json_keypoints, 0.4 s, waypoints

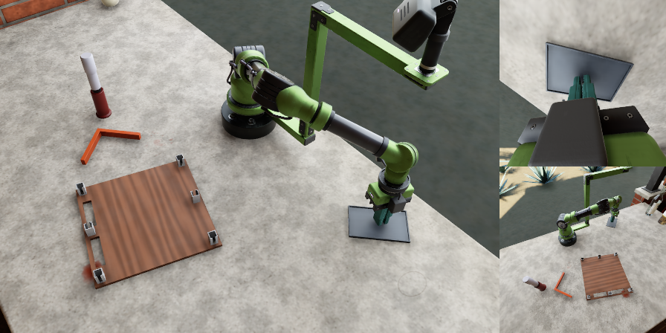R -23 509 22, 0 1 -100, 93 -35 0, 6. Camera 659 857 970, -41 -54 -74, -79 61 0
{"arm": {"points": [-23.1, 507.7, 142.4, -35.3, 513.2, 22.4, -10.6, 503.9, 22.3]}}

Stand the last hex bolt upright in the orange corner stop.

{"arm": {"points": [-21.6, 508.0, 135.6, -33.8, 513.6, 15.6, -8.8, 504.1, 15.6]}}
